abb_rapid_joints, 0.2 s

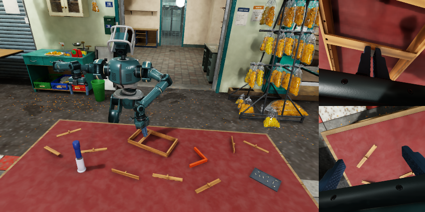R joints 109 58 -89 112 -74 102 -124, 400 -251 1037, 0 0 -100, 0 100 0, 110. L joints 97 34 -123 81 -94 68 -64, 549 268 806, 11 24 -97, -92 40 -1, 7. Torso joints 341. Base. Camera 1646 427 1625, -88 -5 -47, -8 100 3
T_ROB_R: MoveAbsJ [109.0,58.0,-88.5,112.2,-73.8,102.3,-123.9], vmax, fine, tool0;
T_ROB_R: g_MoveTo 110.0;
T_ROB_L: MoveAbsJ [97.4,33.9,-122.7,81.3,-93.8,68.4,-64.2], vmax, fine, tool0;
T_ROB_L: g_MoveTo 6.7;
Set_torso [341.0];
Set_base [0.0,0.0,0.0];

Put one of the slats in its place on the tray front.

T_ROB_R: g_MoveTo 70.0;
T_ROB_L: MoveAbsJ [97.2,33.9,-122.8,81.3,-93.9,68.2,-64.1], vmax, fine, tool0;
T_ROB_L: g_MoveTo 20.7;
